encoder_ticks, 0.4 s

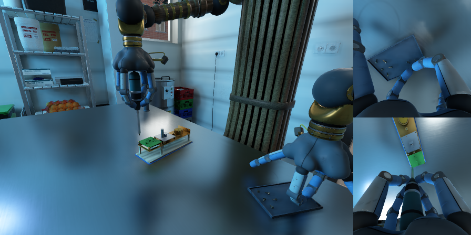R joints 22 76 -98 83 77 -81 28, 721 -16 213, -1 0 -100, 82 57 -1, 27, tips 0 -22 176, 23 0 175, 1 24 176, -23 0 176. L joints 79 72 -128 105 59 -61 33, 485 449 18, 0 0 -100, -99 12 0, 7, tips 0 14 163, 146 0 157, 0 -13 163, -146 0 157. Torso joints 470. Base. Camera 945 519 345, -57 -76 -32, -80 60 1
2293,2917,932,2988,2929,1132,2367,27,0,-22,176,23,0,175,1,24,176,-23,0,176,2952,2864,592,3237,2717,1355,2420,7,0,14,163,146,0,157,0,-13,163,-146,0,157,470,0,0,2048

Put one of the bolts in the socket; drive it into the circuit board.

2293,2916,930,2990,2925,1133,2372,12,-3,-6,166,0,3,161,-2,-18,142,15,3,148,2953,2864,592,3238,2717,1355,2420,8,0,14,163,146,0,157,0,-13,163,-146,0,157,470,0,0,2048
